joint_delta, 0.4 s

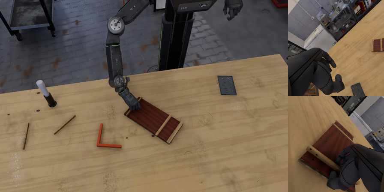R joints 50 60 -87 58 -32 33 93, 518 -420 15, 6 6 -100, 77 64 9, 13, tips 14 21 90, 15 56 92, 6 37 62, -8 34 53, -18 34 48. L joints 141 30 -100 118 100 -82 87, 410 37 509, 0 1 -100, -100 0 0, 11, tips 14 -23 90, 14 -56 92, 5 -36 62, -9 -34 55, -18 -33 50. Torso joints 773. Base. Camera 1215 -499 1200, -54 10 -84, 18 98 1

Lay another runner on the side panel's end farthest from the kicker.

R516498485494480518507501t500499501i500500500m500500500r500499503l501499502 L500500500500500500500501t500500500i500501499m500500500r500500500l500500500 B500500500
